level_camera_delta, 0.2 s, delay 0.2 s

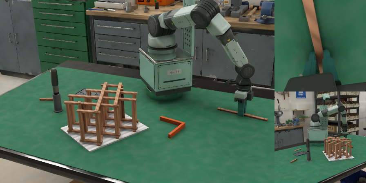R 473 884 1750, 0 100 0, -56 0 -83, 13. Camera 896, -1 40 92, 100 3 0

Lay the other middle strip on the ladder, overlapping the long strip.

R500491500500501500487
